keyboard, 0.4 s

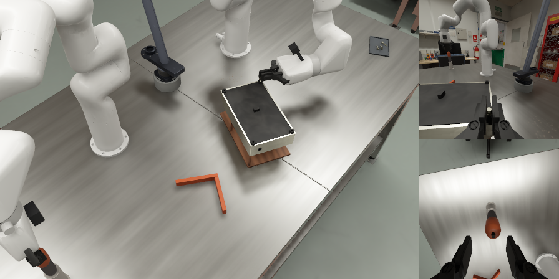R -381 819 351, 1 100 0, -63 0 78, 55. L 195 921 1004, -96 -1 -28, -28 0 96, 8. Camera 1065, 0 79 62, 100 0 0

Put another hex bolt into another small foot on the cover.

L> z14
